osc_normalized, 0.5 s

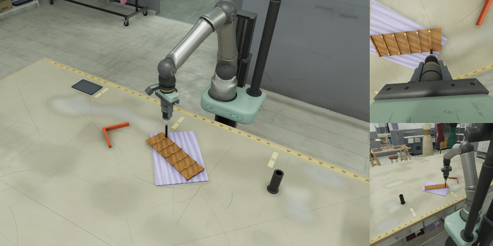R 502 -96 173, -1 0 -100, -38 -92 0, 36. Base. Camera 1444 443 1030, -69 -33 -65, -47 88 5

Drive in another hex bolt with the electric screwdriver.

[0.045, 0.110, 0.014, -0.190, 0.070, 0.000, 1.00, 0.000, 0.000, 0.000]
